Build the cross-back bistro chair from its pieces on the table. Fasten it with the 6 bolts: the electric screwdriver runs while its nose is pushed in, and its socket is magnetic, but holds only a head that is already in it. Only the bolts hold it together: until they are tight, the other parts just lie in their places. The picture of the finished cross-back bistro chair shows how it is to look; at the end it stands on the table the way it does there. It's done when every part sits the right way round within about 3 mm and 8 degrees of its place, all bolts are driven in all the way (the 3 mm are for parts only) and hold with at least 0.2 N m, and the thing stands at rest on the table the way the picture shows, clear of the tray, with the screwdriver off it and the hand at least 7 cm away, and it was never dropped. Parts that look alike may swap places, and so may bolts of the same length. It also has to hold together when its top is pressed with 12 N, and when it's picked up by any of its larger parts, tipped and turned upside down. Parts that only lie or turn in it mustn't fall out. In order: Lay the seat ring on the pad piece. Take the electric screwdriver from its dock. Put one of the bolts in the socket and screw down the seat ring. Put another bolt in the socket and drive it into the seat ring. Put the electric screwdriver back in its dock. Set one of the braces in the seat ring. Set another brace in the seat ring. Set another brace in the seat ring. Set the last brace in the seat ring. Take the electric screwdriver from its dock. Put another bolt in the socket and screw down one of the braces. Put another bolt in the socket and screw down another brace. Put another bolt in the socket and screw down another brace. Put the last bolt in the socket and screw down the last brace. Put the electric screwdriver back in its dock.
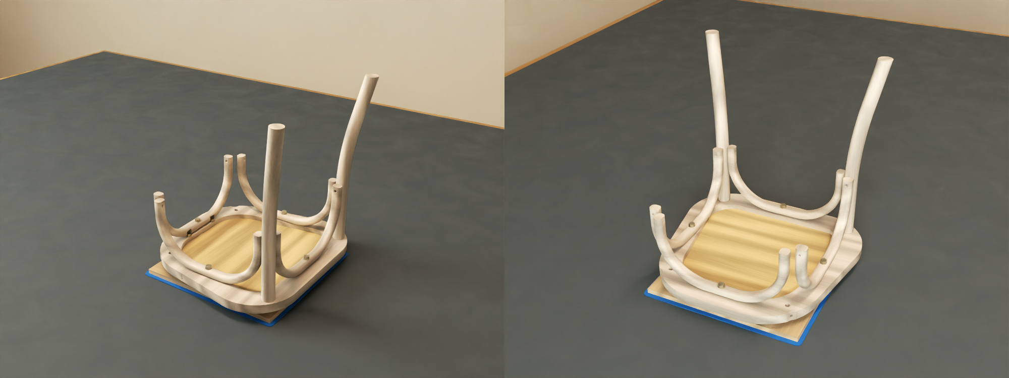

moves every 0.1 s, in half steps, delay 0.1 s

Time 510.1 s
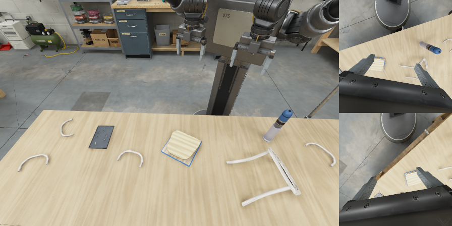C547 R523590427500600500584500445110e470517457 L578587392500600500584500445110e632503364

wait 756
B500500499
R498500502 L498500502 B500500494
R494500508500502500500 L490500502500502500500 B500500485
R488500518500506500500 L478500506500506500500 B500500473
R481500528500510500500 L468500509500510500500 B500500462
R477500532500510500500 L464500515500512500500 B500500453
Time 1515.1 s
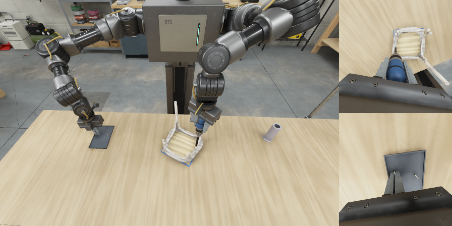C547 R398675376500600500600500507002e367578421 L530626347500600500430500571036e582530370

R498466502
R500474500
hold
R500496500
hold
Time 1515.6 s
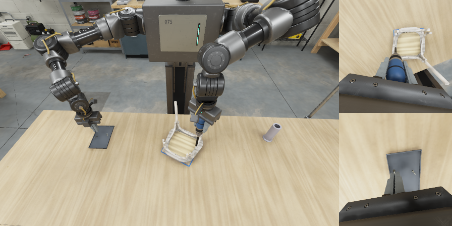C547 R397669377500600500600500507002e366576422 L530626348500600500430500571036e582530370

hold
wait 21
R502498500498498500500 L498496502
R506494498498494498500 L490492506500502500500
R512490498496486496500 L480484512500504500500
R526488497490472490500e494488510 L464472519500508500500
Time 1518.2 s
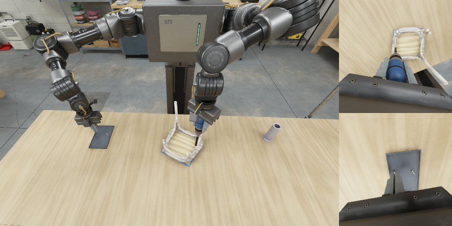C547 R398669376501600499599499511002e366576423 L528625348500600501431500572036e580530370

R540486495484454486500 L447462527500512500500
R560486491476434484500 L431452539500516500500
R572486489470422481500 L419448548500518500500
R580486490466418483500 L417444550500520502500e436458525
R578484488462420485500 L421448544500520502500
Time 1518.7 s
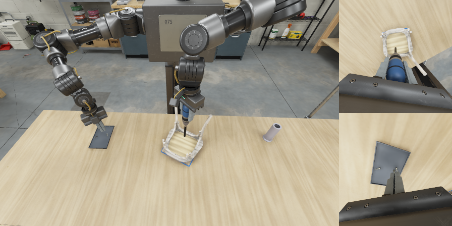C547 R413666374519597485579494561002e363575428 L512615358500600501440500580036e568522374

R580486488456420489500 L433454537500518502500
R580488490452422491500 L447462531500514500500
R576486489450424493500 L462468523500510500500
R572484489448428495500 L474476513
R576484489444430499500 L488486508
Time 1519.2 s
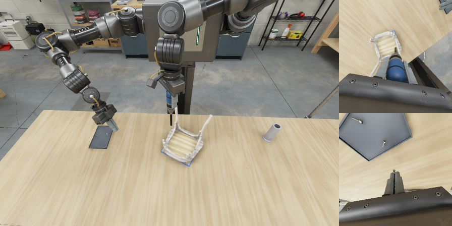C547 R431662371541586468525523594002e362578433 L500606364500600500450500586036e558516379

R578484490438432503500 L496494502
R578484488436436505500
R576484487434440507500e506526498 L502498500500502500500
R574484489430442509500
R576484491426444511500 L500498500
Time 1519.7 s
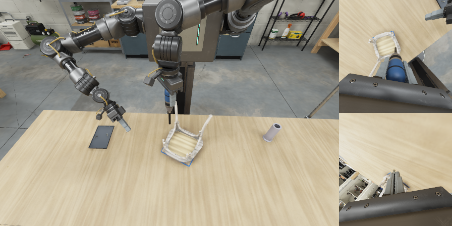C547 R450659368559567454476568569002e363584433 L499605365500600500450500587036e557516379

R576484491422448514500
R578484492420452516500
R572486491420458518500
R568486493420462518500
R570482493418468520500e532558483
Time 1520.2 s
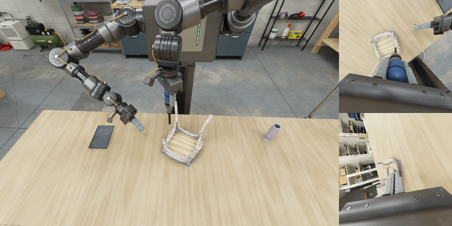C547 R466655366571544445451587507002e367594432 L499605364500600500450500587036e557516379

R574478495414470520500
R574480495414476522500
R570482493416482522500
R572480493414488522500e554568477
R572478491412492524500
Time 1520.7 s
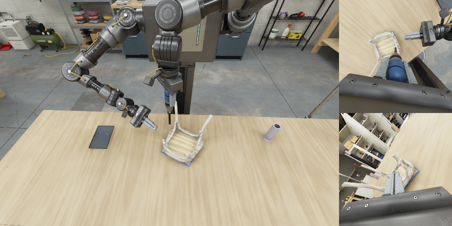C547 R485650365578512439442552437002e379612426 L499605365500600500450500587036e557516379

R568480491418496522500
R558484491430500521500
R544490495446502515500
R528494497464502509500
R514498500482500506500 L500498502
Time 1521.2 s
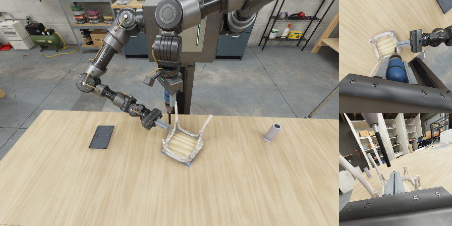C547 R498647363579490439439503421002e391624422 L499605364500600500450500587036e557516379

R504498500494500502500
hold
hold
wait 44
R502496502
R504494504
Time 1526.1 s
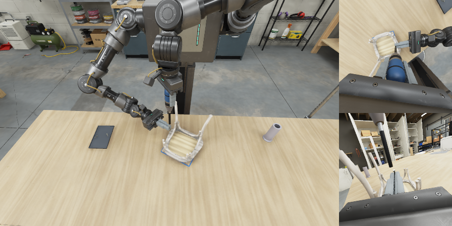C547 R499646363579489439439500421002e391624422 L499605365500600500450500587036e557516379

R506494504
R506494504
R504490502
R500486502
R500490500
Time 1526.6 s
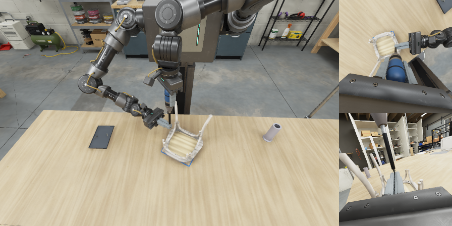C547 R500644364579490439439500421002e391624422 L499605365500600500450500587036e557516379

R502496498
R504498496
R504498496500500502500
R504498498504500506500
R502496500510500512500
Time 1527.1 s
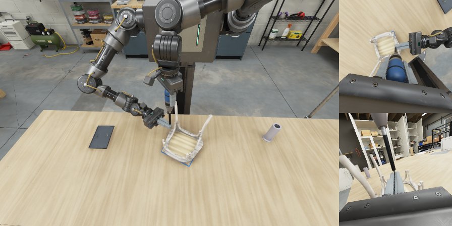C547 R500644363579491439439500421002e391623421 L499605364501600499450501587036e557516380

R500498502514500516500e482466484
R496498502514498518500
R496500504514498520500
R498500504514500518500
R498498502510500512500
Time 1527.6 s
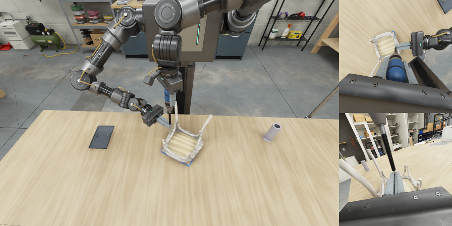C547 R499644364579511440439500421002e387615418 L499605364501600500450501587036e557516379

R500498502504500504500 L500500502502496502500
L500498502502486502500
L498498502502476502500
L498498504500466502500
L498498504500462502500
